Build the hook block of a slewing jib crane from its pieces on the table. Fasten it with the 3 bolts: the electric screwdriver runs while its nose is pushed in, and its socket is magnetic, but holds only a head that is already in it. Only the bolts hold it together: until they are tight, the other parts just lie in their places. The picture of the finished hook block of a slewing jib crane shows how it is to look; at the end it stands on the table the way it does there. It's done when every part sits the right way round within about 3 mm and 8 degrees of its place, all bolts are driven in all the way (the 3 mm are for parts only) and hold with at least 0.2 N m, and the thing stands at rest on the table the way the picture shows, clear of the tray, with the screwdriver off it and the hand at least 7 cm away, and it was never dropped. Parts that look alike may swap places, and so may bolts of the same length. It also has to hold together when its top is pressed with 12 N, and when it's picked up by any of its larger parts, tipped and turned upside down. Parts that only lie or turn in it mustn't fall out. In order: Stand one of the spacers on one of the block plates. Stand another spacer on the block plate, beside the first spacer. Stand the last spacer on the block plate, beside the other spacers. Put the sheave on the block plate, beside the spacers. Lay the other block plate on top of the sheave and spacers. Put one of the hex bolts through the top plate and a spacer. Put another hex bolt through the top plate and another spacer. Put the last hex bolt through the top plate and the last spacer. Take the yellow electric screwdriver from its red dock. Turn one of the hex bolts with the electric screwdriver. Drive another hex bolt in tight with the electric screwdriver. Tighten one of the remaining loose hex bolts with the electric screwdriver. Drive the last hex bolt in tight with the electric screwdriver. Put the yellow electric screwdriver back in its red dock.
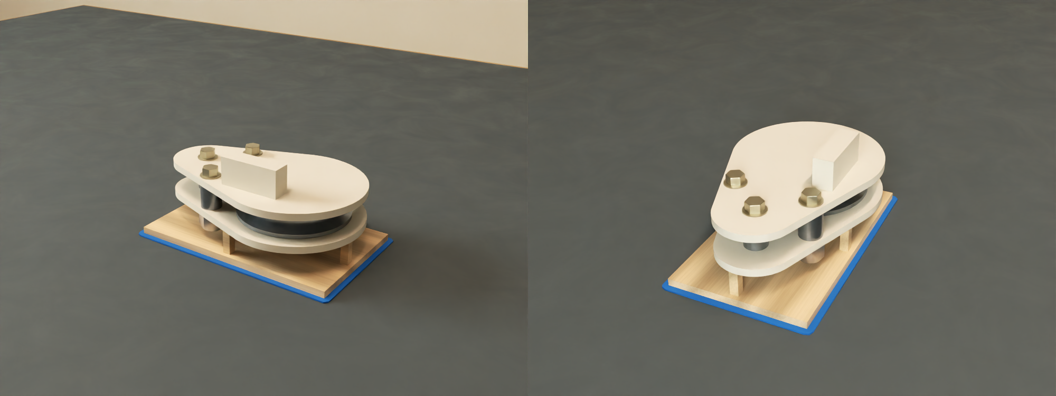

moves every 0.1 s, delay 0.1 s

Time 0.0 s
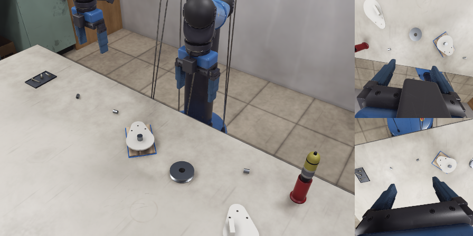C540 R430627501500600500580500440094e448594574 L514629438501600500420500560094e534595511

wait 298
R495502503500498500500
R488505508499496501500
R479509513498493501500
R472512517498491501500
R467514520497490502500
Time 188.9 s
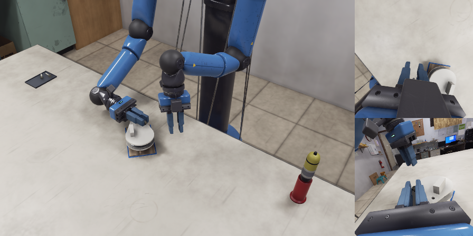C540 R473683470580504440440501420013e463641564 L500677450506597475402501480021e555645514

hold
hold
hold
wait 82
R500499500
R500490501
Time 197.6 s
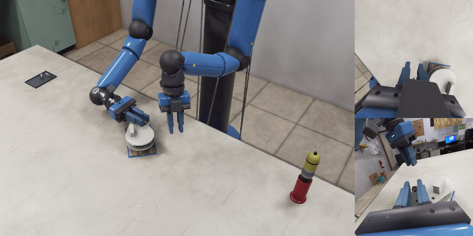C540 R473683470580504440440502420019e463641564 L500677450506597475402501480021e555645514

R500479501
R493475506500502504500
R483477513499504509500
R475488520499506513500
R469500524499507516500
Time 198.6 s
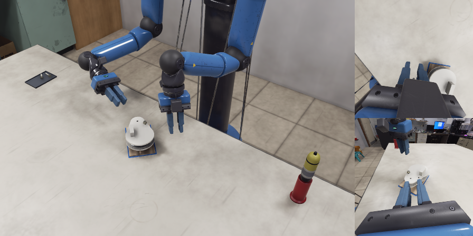C540 R449676488560535428432476431019e473645582 L500677450506597475402501480021e555645514

R461507529506507517500
R460508529507507516500
R461508529509506516503
R459508531510506516495
R457508533511506515500
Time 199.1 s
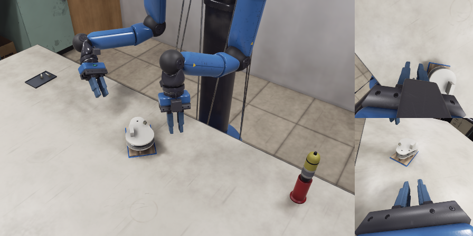C540 R427680504536560428433463436022e476645586 L500677450506597475402501480021e555645514

R457508533512506514500
R456508534513506513500
R455509535514505512500
R454508535515504512500
R454508536516504510500
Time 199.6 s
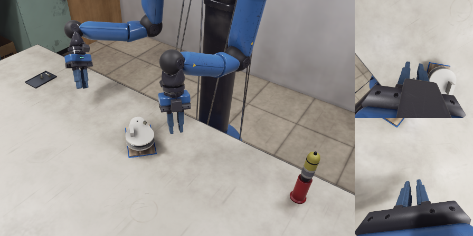C540 R403684523511580442435461434017e472645585 L500677450506597475402501480021e555645514

R454507537517504508500
R455506537517503506500
R456506538517503505500
R455506539518503503500
R455505538519502500500
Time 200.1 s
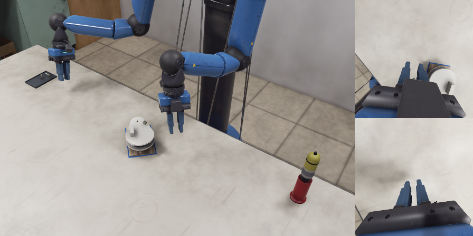C540 R379688543497595469435474429017e459643582 L500677450506597475402501480021e555645514

R458504536518501498500
R464504534516501497500
R472503527513501498500
R480501519510501498500
R490500510506500499500
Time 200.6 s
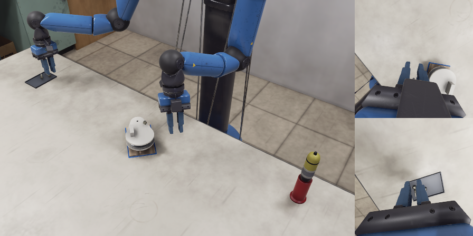C540 R359690561500600496432497427017e439636579 L500677450506597475402501480021e555645514

R497499503
hold
hold
R500500500
hold
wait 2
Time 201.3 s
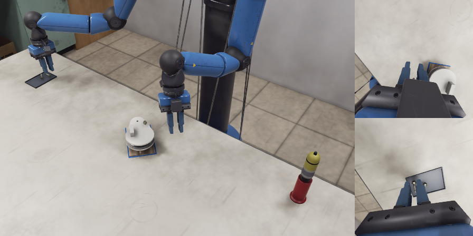C540 R358690562500600500432500426017e436635578 L500677450506597475402501480021e555645514

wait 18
R500500500
R499505501500502500500
R499510502500505500500
R500513501
R500514500
R501512500
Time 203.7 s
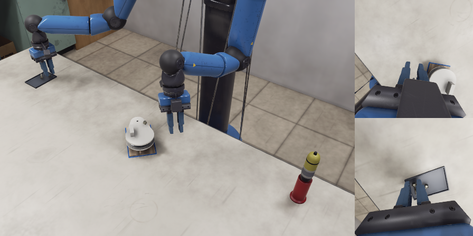C540 R357695563501600500429500430017e436635579 L500677450506597475402501480021e555645514

R501508500
R500504500
hold
hold
R500500501500500500483
hold
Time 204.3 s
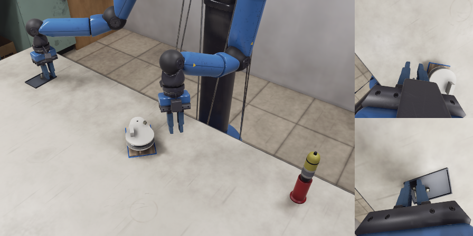C540 R357698563501600500429500430017e436635578 L500677450506597475402501480021e555645514

hold
hold
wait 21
R500495499
R500485499
R504477496499501499500
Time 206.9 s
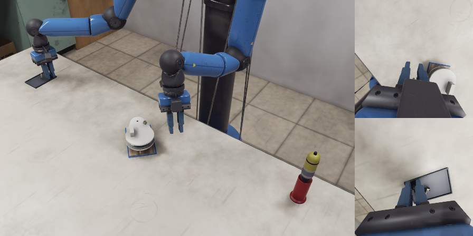C540 R357697563501600500429500430013e436635579 L500677450506597475402501480021e555645514

R513473488497501496500
R524476479494501493500
R535485470491501490500
R542493464488501488500
R543495462487501488500
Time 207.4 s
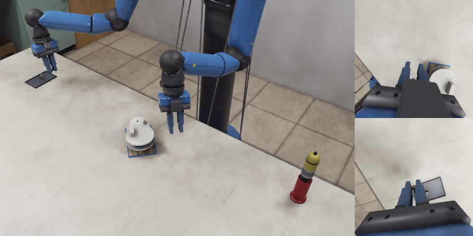C540 R367685554509599491428501431013e439636578 L500677450506597475402501480021e555645514

R543495462487501488500
R542495461487501488500
R542495460487501488500
R542495461487501488500
R542495461487502488500
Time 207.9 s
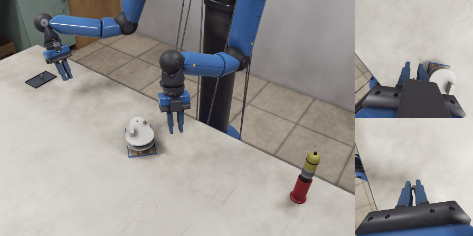C540 R390682533529590469427500432013e448640577 L500677450506597475402501480021e555645514

R542494461487502488500
R542494461487501488500
R541494462487501489500
R541494462487502489500
R541494461486502488500
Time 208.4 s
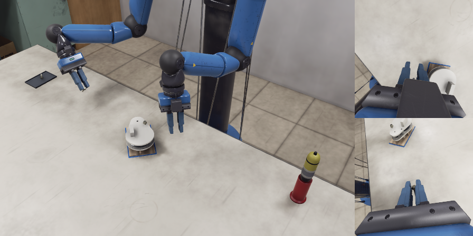C540 R412679512546573449425500433013e458643577 L500677450506597475402501480021e555645514

R541494461486502488500
R541493461487502489500
R541492462487501489500
R541493462486501489500
R540494462486502488500
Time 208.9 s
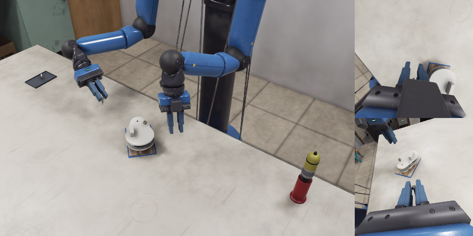C540 R435675491557548433424500435013e466644578 L500677450506597475402501480021e555645514

R539493462487502489500
R537492464487502490500
R534492468488502490500
R528495475490502492500
R518503484494501495500
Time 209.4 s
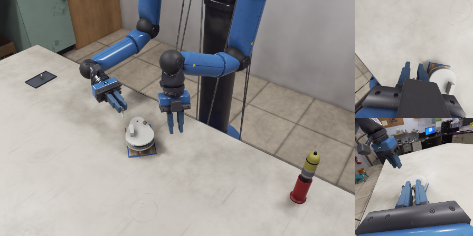C540 R455671472562519424422500437013e470645577 L500677450506597475402501480021e555645514

R509509492497501497500
R503507497
hold
R500500500
hold
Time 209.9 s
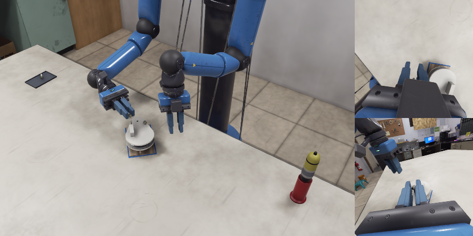C540 R461673467562511422422500438013e470644575 L500677450506597475402501480021e555645514

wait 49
R500500500
R500503500
R500505499
hold
R500501500
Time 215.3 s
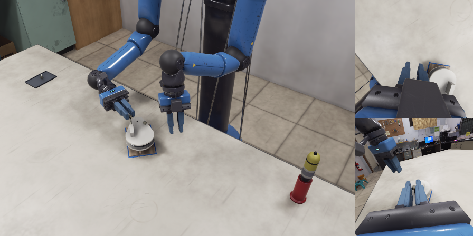C540 R461675467562511422422500438013e469644575 L500677450506597475402501480021e555645514

hold
hold
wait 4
R499500500
R499501500
hold
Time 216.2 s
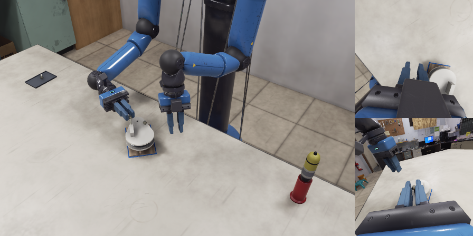C540 R460675467562511422421500438013e469644575 L500677450506597475402501480021e555645514

R500501500
R500501500
R500501500
R500501500
hold
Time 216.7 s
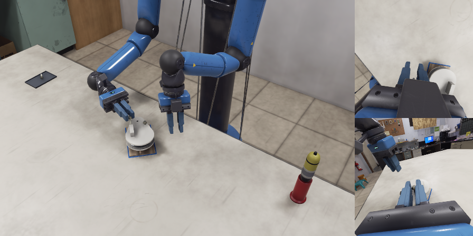C540 R460676467562511422422500438013e469644574 L500677450506597475402501480021e555645514

hold
R500500500
hold
R500501500
hold
R501500500
R501500500
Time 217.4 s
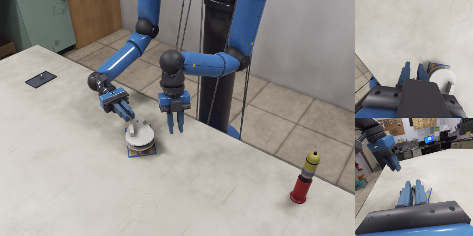C540 R460676467562511422421500438013e469644574 L500677450506597475402501480021e555645514

R501501500
R500501500
R500501500
R500501500
hold
hold
